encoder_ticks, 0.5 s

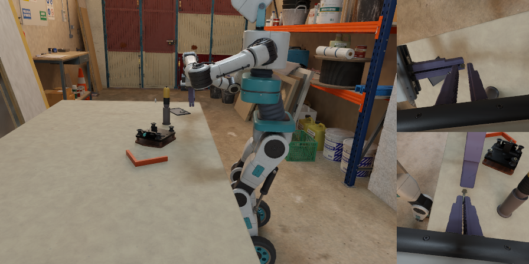R joints 25 26 -25 99 86 -89 120, 403 -39 106, -17 79 -60, 98 17 -5, 4. L joints 68 35 -74 114 -100 70 -95, 401 -6 145, 3 -50 -87, -17 85 -50, 19. Torso joints 356. Base. Camera 131 1553 491, 13 -94 -32, -99 -15 4
2337,2342,1760,3173,3021,1030,3408,4,2821,2448,1200,3344,916,2842,965,19,356,0,0,2048

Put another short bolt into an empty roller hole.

2337,2342,1761,3173,3022,1030,3408,0,2802,2441,1192,3337,895,2819,962,19,356,0,0,2048
